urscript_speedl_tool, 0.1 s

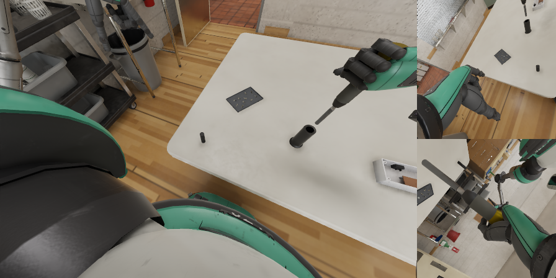R 286 200 304, -42 7 91, -90 9 -42, 0, tips 35 61 104, 19 35 71, 5 35 71, -9 30 66, -22 29 64. L -225 185 411, 0 100 0, -91 0 -42, 71, tips 15 12 123, 15 -106 124, 6 -43 74, -10 -41 66, -21 -39 59. Base. Head 26 54. Camera 502, -5 88 48, 100 6 0

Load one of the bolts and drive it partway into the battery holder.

speedl(in_tool([-0.050, 0.044, 0.042, -0.09, 0.02, 0.03]), a=5) # right
rq_move(255) # right
set_thumb([0.000, 0.000, 0.000]) # right
set_index([0.013, -0.002, -0.012]) # right
set_middle([0.000, 0.000, 0.000]) # right
set_ring([0.000, 0.000, 0.000]) # right
set_little([0.000, 0.000, 0.000]) # right
speedl(in_tool([0.000, 0.000, 0.000, 0.00, 0.00, 0.00]), a=5) # left
rq_move(65) # left
set_thumb([0.000, 0.000, 0.000]) # left
set_index([0.000, 0.000, 0.000]) # left
set_middle([0.000, 0.000, 0.000]) # left
set_ring([0.000, 0.000, 0.000]) # left
set_little([0.000, 0.000, 0.000]) # left
set_base([0.000, 0.000, 0.00])
set_head([0.00, 0.00])
